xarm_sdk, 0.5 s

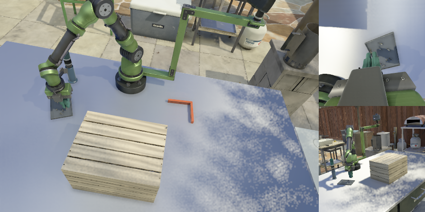R 262 -246 56, -7 5 -100, 23 -97 -7, 6. Camera 820 168 840, -64 1 -77, -13 98 12
arm.set_servo_cartesian([262.2, -246.2, 55.6, -176.2, 3.4, 13.6])
arm.set_gripper_position(53)

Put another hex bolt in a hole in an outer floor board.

arm.set_servo_cartesian([326.3, -202.0, 139.2, -187.5, 8.6, 34.2])
arm.set_gripper_position(0)
